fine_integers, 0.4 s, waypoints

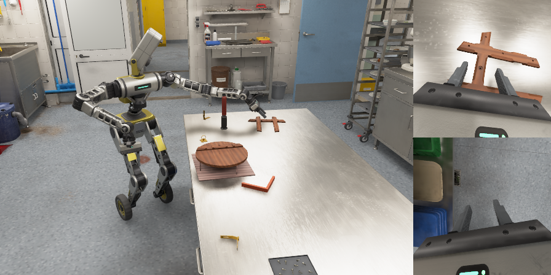R 524 -299 18, 26 -5 -97, -20 -98 0, 49. L 494 739 53, 48 52 -71, 73 -68 0, 62. Base. Camera 2059 -935 926, -73 54 -42, 60 80 -1
52388,-29877,1783,30733,-3162,4098,4884,49374,73881,5265,-24271,-10581,-10074,6182,0,0,0

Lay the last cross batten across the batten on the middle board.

52383,-29880,1660,30730,-3160,4084,4884,50360,74917,1627,-24275,-10530,-9989,6182,1,-2,-2
